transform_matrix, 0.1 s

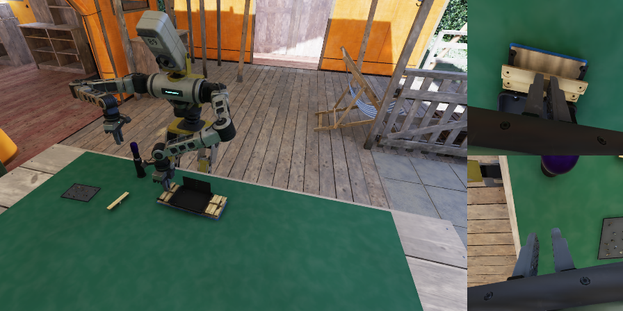R 331 -200 191, 0 0 -100, 97 23 0, 19. L 434 103 52, 1 0 -100, -100 3 -1, 7. Base. Camera 1143 638 852, -78 -23 -59, -30 95 2
right matrix: -0.229 0.973 -0.005 0.331 0.973 0.229 0.000 -0.200 0.001 -0.005 -1.000 0.191; gripper: 0.019
left matrix: -0.029 -1.000 0.010 0.434 -1.000 0.029 0.005 0.103 -0.005 -0.010 -1.000 0.052; gripper: 0.007
base: 0.000 0.000 0.000

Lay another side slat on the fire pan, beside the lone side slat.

right matrix: -0.229 0.973 -0.005 0.331 0.973 0.229 -0.001 -0.200 0.001 -0.005 -1.000 0.191
left matrix: -0.029 -1.000 0.010 0.434 -1.000 0.029 0.004 0.103 -0.005 -0.010 -1.000 0.045; gripper: 0.000
